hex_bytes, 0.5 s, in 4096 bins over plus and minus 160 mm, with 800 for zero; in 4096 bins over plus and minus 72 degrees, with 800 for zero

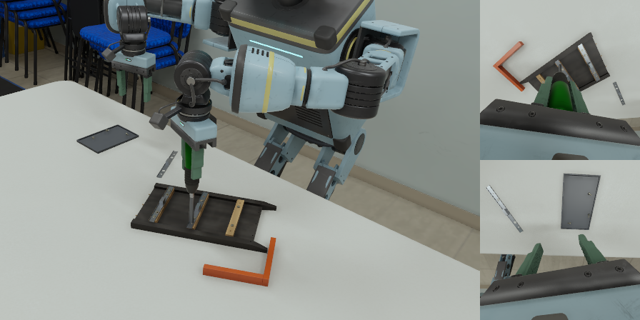R -250 559 1296, 0 100 1, -92 0 39, 70. L -57 537 883, 0 100 0, -53 0 85, 31. Base. Camera 1461, 4 50 87, 100 -8 0

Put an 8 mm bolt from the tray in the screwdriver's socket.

8008008008008008005D07EE7F980D800800800FFF800800800
